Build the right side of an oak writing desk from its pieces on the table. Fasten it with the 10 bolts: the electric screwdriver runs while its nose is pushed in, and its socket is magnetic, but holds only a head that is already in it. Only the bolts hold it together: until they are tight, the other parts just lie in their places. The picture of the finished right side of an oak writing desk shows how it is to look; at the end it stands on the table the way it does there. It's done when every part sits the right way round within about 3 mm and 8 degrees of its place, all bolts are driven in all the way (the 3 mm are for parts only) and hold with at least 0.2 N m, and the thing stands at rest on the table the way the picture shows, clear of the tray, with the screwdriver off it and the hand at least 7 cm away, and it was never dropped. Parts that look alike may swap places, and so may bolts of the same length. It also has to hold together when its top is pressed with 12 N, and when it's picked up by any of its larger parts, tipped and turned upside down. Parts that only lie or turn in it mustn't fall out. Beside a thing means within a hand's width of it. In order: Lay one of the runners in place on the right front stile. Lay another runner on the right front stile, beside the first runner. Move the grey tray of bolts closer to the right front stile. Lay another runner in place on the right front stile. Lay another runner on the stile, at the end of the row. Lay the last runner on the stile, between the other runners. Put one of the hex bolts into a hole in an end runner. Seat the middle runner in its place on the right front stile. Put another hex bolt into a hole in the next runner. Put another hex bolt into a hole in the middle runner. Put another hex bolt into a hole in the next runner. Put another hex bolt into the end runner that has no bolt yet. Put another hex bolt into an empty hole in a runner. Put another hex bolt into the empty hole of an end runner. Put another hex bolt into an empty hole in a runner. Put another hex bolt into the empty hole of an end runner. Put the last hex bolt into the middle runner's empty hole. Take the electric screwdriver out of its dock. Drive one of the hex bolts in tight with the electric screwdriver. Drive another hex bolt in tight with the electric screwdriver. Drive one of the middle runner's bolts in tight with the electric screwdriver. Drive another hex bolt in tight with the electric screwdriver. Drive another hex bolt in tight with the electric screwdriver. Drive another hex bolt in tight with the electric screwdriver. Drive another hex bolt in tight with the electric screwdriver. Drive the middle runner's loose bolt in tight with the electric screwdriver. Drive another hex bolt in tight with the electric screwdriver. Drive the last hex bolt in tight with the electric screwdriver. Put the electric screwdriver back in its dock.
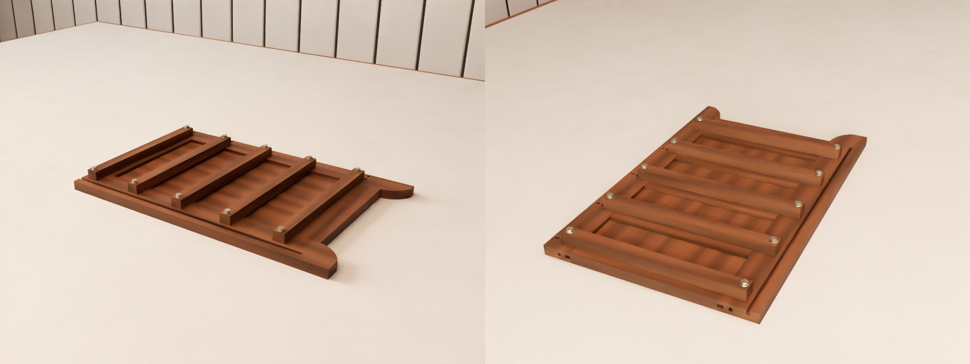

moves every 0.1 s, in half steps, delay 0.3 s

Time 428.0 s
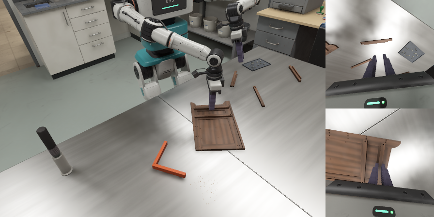C540 R545672453499600499499501600011e481584485 L595647519524596490537501593025e622584587

hold
R498504499
hold
hold
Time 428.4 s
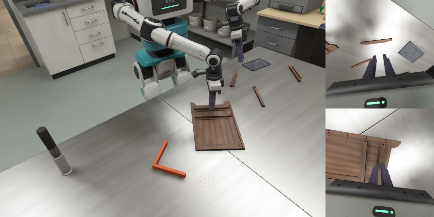C540 R545672453500600499499501600011e480584485 L595647519524596490537501593025e622584587

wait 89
R498504499500500500514
hold
hold
R500502500
R501494498500500500500 L503500503500500500540
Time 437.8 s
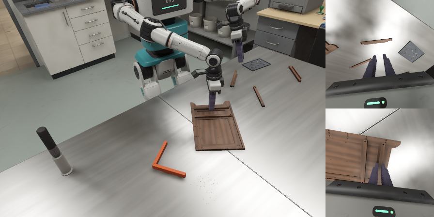C540 R545672453500600499499501600017e480584485 L595647519524596490537500593025e622584587

R499476497 L517504518499496502540
R494456500500498500500 L534508533500490504540
R476438501500490500500 L550512548500480506540
R458432502500484500500 L560514559499472508540
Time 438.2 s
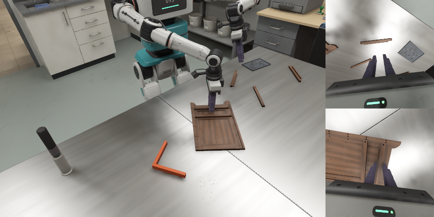C540 R545671453500600499499501600025e480584485 L595647519524596490537501593025e622584587

R436442504500480500500 L565514563500466511540
R420454506502478501500 L565516563499464513540
R409466506502478501500 L563520562499464513523
R406472507502480501500e405464483 L561522562500466511500
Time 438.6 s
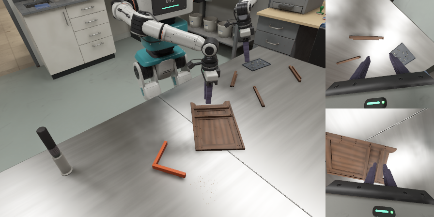C540 R536657454500600498489502599025e467572477 L609650532519598494517503599095e623583606

R405478507501480503500 L561528562500466511500
R405484507501478503500 L558536558500466511500
R402486508502478501500 L549544550500468511500
R402488508502478501500 L537550541501470509500
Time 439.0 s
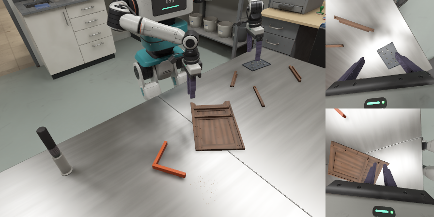C540 R516650455500600498473502596025e445564473 L623655546511599497489504599118e621581622

R402490508501478503500 L527554528501474509500
R405490507501480503500 L515556517501478507500
R414490504501482503500 L508548507500484504500
R425494504501484503500 L502540501499490502500
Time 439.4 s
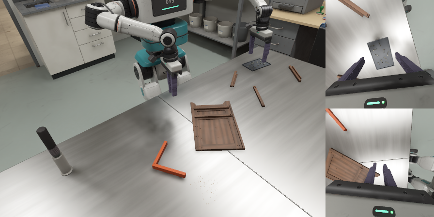C540 R494647457501600498457502590025e423561475 L632666555503600499467502594118e620580627

R440496504502486501500 L500530500
R455496503502490501500e461498517 L500520500500498500500
R475498503
hold
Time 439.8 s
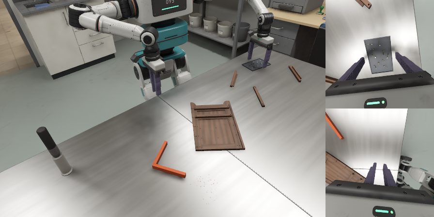C540 R478646458501600499446502584025e407562479 L632675556501600500459501591118e620582626

L500500500
hold
hold
hold
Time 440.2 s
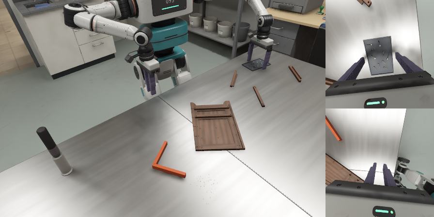C540 R475645458500600499444501583025e405562481 L633676556501600500458500591118e620582625

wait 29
L500500500500500500462
hold
hold
hold
hold
hold
hold
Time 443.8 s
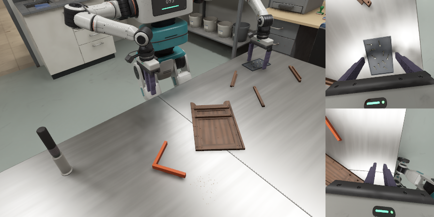C540 R475645458500600499444501583025e405561481 L633676556501600500458501591107e620582625

hold
hold
hold
hold
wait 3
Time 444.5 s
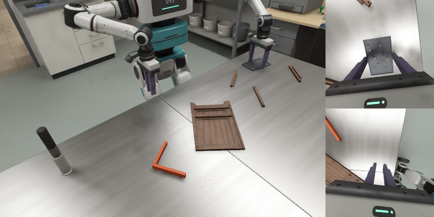C540 R475645458500600499444501583025e405561481 L632676556501600500458500591096e620582625

hold
hold
hold
hold
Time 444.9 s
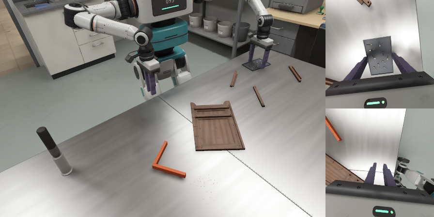C540 R475645458500600499444501583025e405561481 L632676556501600500458501591096e620582625

hold
hold
hold
hold
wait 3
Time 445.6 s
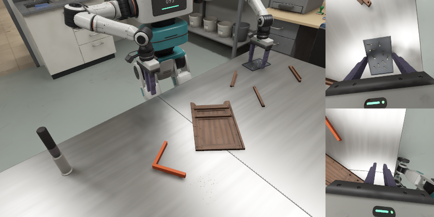C540 R475645458500600499444501583025e405561481 L632676556501600500458500591096e620582625

hold
hold
hold
hold
hold
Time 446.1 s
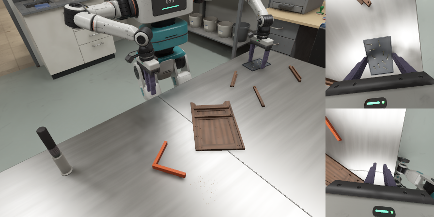C540 R475645458500600499444501583025e405561481 L632676556501600500458500591096e620582625

hold
hold
hold
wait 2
L500500500
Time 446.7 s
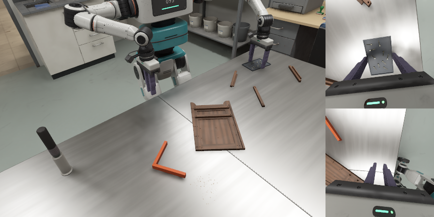C540 R475645458500600499444501583025e405561481 L632676556501600500458500591096e620582625

hold
hold
hold
hold
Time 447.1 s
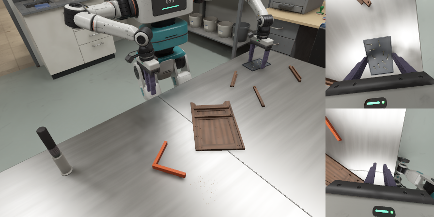C540 R475645458500600499444501583025e405561481 L632676556501600500458500591096e620582625

hold
hold
hold
hold
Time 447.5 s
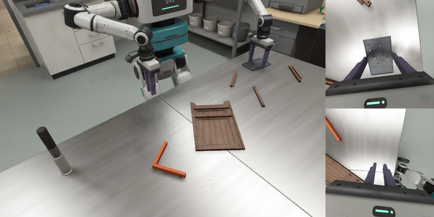C540 R475645458500600499444501583025e405561481 L632676556501600500458500591096e620582625

hold
hold
hold
hold
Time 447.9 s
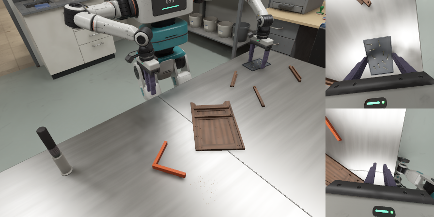C540 R475645458500600499444501583025e405561481 L632676556501600500458501591096e620582625

L500494500
L500478500
L495458496
L482434486
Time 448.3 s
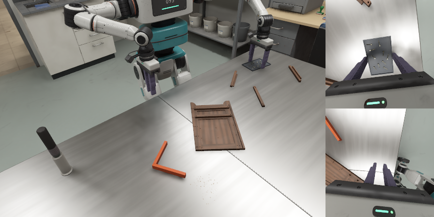C540 R475645458500600499444501583025e405562481 L632676556501600500458501591096e620582625

L462434476
L446450463
L436468457
L432476451
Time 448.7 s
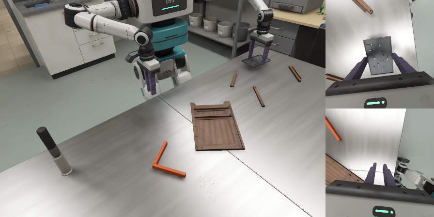C540 R475645458500600499444501583025e405561481 L628665553501600500458501591096e620580626

L428482449e511510453
L426486448
L425490450
L425494450
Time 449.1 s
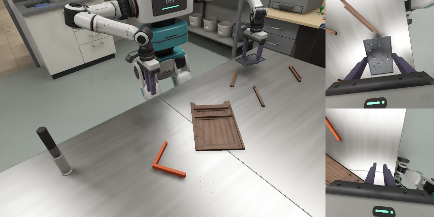C540 R475645458500600499444501583025e405561481 L615661544501600500458500591096e622582620

L427494451
L428494449
L430496450e493512426
L430498450497500501500
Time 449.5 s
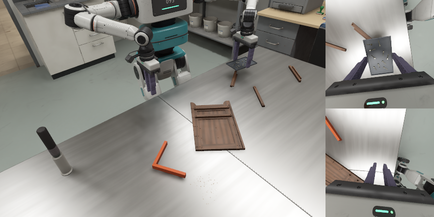C540 R475645458500600499444501583025e405561481 L597660532501600500458500591096e623587603

L425498450
L423496449
L426494448
L427496447
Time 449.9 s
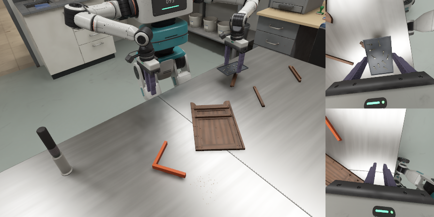C540 R475645458500600499444501583025e405561481 L581661521501600499458501591096e620591586

L429500447
L430502448
L434504454
L440506461
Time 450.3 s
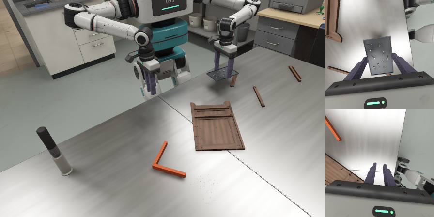C540 R475645458500600499444501583025e405561481 L565662509501600500458501591096e613595568

L448510468
L455518473
L466524478
L478528485
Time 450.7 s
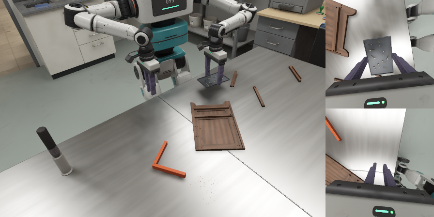C540 R475645458500600499444501583025e405561481 L552665500501600499458501591096e604597555

L488528493
L494526500
L497520501
L497514501
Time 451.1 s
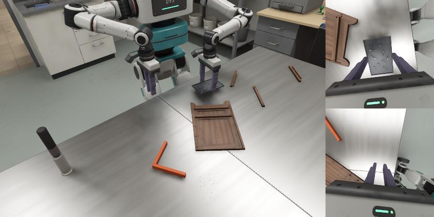C540 R475645458500600499444501583025e405561481 L546671496501600499458501591096e599600552

L498506499
hold
L500498500
hold
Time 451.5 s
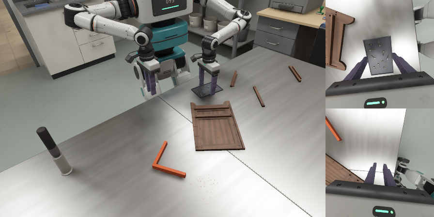C540 R475645458500600499444501583025e405561481 L546676496500600499458501591096e598603552

hold
hold
hold
hold
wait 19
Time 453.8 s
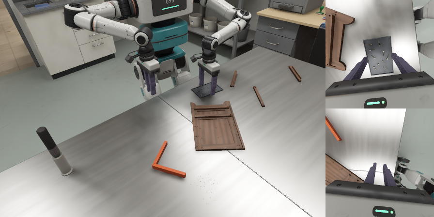C540 R475645458500600499444501583025e405562481 L546676496500600500458501591096e598603552

hold
hold
hold
hold
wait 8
